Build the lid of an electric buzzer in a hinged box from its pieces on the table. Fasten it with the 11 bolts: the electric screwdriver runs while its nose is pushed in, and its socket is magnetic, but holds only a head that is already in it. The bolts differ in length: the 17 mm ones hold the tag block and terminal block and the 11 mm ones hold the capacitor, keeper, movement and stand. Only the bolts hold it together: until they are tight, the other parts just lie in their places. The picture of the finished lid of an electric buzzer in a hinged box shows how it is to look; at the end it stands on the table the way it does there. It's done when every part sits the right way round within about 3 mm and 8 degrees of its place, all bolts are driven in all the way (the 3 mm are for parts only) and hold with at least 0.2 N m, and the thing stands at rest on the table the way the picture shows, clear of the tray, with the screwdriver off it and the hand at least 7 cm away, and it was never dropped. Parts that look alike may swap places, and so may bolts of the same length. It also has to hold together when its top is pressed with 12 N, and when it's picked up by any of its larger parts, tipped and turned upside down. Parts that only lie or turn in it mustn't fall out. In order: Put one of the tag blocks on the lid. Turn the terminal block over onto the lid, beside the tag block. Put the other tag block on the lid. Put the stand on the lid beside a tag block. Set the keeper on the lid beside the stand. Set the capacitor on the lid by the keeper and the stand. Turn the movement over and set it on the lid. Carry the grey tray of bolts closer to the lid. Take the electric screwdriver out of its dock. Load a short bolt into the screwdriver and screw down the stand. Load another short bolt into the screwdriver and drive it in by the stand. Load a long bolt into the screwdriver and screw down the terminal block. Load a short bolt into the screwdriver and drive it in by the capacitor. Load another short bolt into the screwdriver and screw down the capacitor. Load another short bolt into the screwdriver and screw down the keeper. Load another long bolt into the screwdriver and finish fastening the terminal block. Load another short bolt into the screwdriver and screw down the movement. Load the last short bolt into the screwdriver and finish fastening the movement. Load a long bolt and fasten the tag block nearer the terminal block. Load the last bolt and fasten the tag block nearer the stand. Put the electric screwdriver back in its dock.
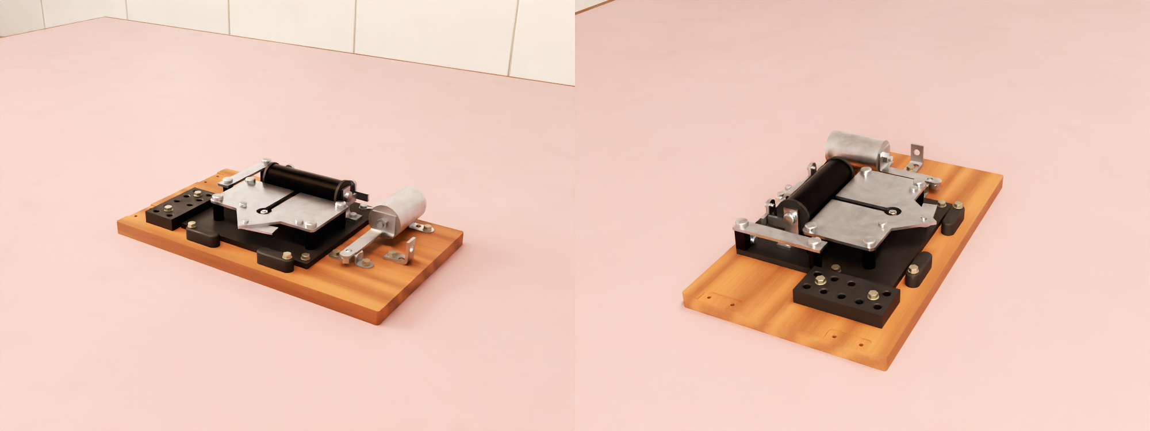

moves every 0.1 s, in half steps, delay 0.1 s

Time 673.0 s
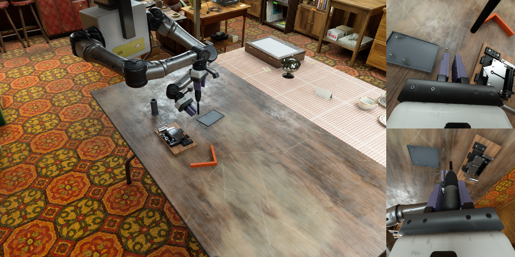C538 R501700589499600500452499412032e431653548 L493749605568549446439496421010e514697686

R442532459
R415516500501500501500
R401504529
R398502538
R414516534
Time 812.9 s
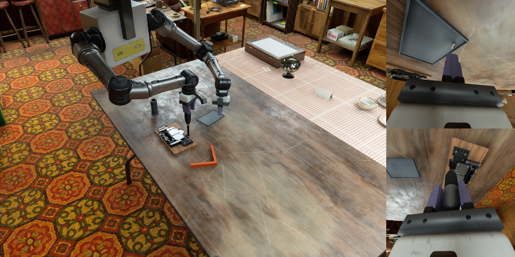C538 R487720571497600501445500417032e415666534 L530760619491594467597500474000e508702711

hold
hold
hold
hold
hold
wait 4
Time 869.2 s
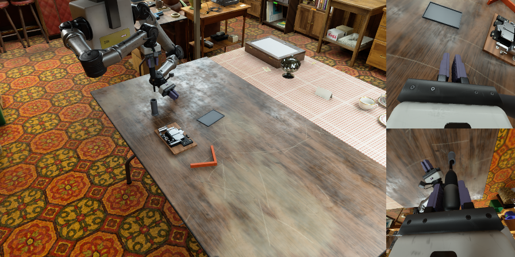C538 R437682628498600503415500448032e380651569 L465749651571545446440500420010e459723751

B482505500
hold
hold
hold
hold
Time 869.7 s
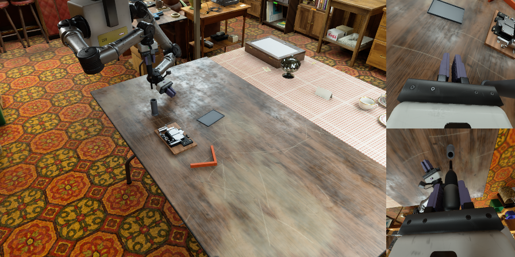C538 R433682633498600502415500448032e375651577 L462749656571545446440500420010e454723758

hold
hold
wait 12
R500500500
R501516499
R501536499
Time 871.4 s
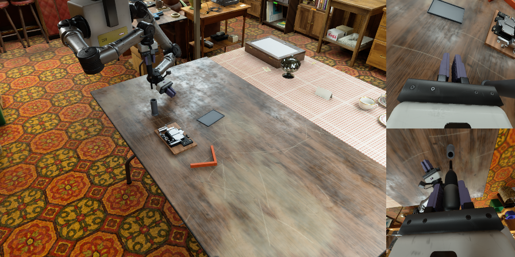C538 R433682633498600502415500448032e375651577 L461749656571545446440500420010e454723758

R501546499
R500544497
R500536497
R500524500
R501512501
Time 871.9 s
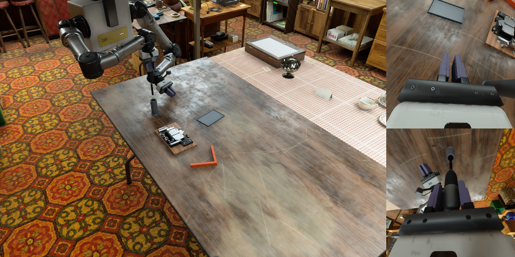C538 R433693633498600502415500448032e374657577 L461749656571545446440500420010e454723758

hold
R500498500
hold
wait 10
R500500500
R500510500
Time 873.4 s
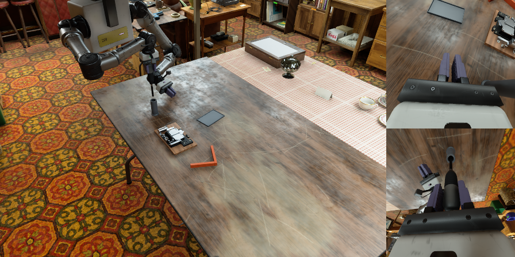C538 R433695633498600503415500448032e374658577 L461749656571545446440500420010e454723758

R500526500
R500548500
R500564500
R500574500
R500576500
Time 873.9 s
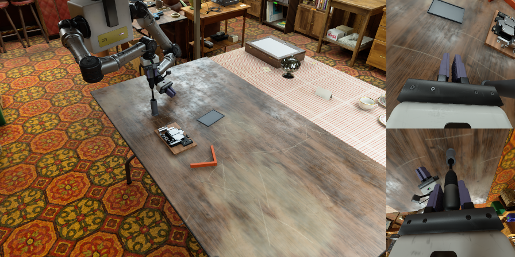C538 R434704633498600503415500448032e373663577 L461749656571545446440500420010e454723758

R500566500
R500550500
R501534499
R500522500
R500510500
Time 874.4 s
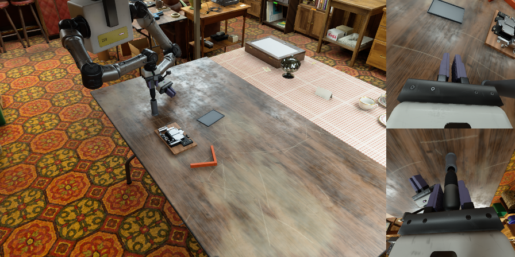C538 R434720633498600503415500448032e371672579 L461749656571545446440500420010e454723758

hold
hold
hold
R500498500
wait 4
R500500500
R500506500
R500510500
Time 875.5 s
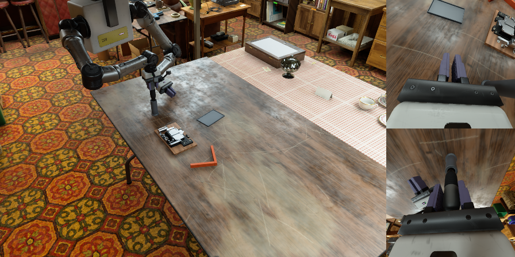C538 R434722633498600503415500448032e371673579 L461749656571545446440500420010e454723758

R500510500
R500508500
R500510500
R500508500
hold
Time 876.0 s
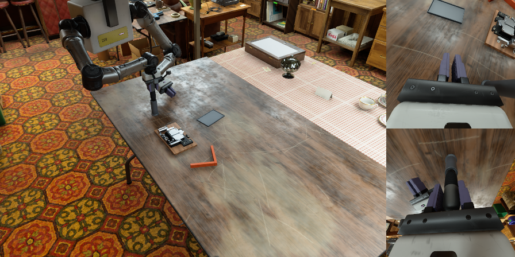C538 R434724633498600502415500448032e371674580 L461749656571545446440500420010e454723758

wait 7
R501500501500500500522
hold
hold
hold
hold
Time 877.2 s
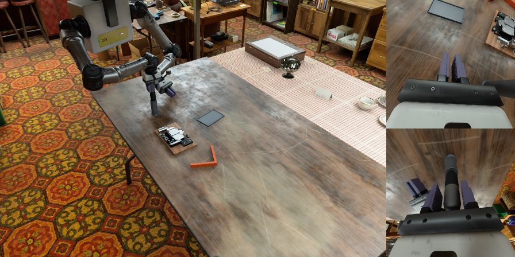C538 R434725633498600502415499448046e371675580 L461749656571545446440500420010e454723758

hold
hold
R499486499
R499468499
R500446497
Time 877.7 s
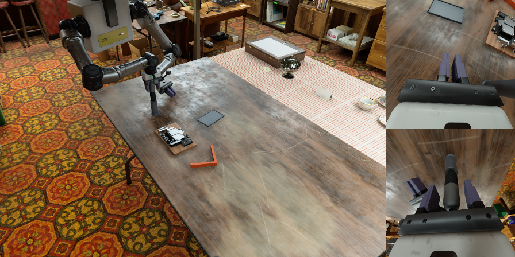C538 R433723633498600502415499448054e371674580 L461749656571545446440500420010e454723758

R501434499
R501428499
R503428500e509456492
R503440500
R501454499
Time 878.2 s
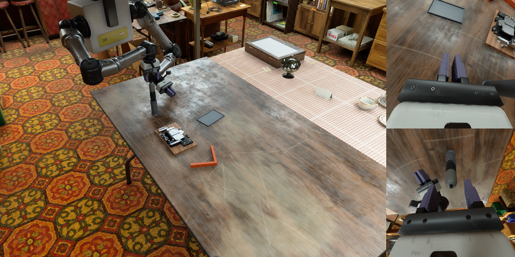C538 R434706633498600502415500448054e372665578 L461749656571545446440500420010e454723758

R500476500
hold
hold
R500500500
hold
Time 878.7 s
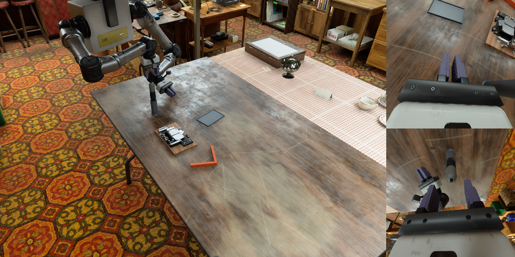C538 R434701633498600502415499448054e373662577 L461749656571545446440500420010e454723758

hold
hold
hold
hold
hold
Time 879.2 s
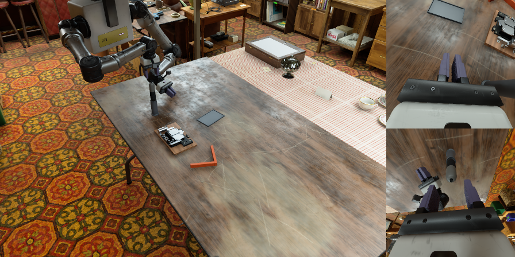C538 R434701633498600502415499448054e373662577 L461749656571545446440500420010e454723758

done
